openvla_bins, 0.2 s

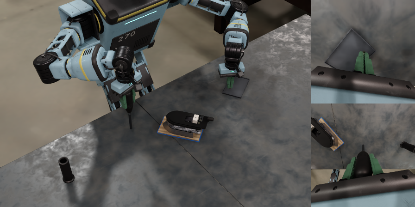R -104 -5 1641, 4 72 69, -66 54 -52, 35. L 355 -87 2055, 4 73 69, -99 9 -4, 2. Base. Camera 2164, -4 -72 -69

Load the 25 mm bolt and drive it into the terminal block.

128 128 128 128 128 128 0 127 124 125 128 128 128 0 128 128 128
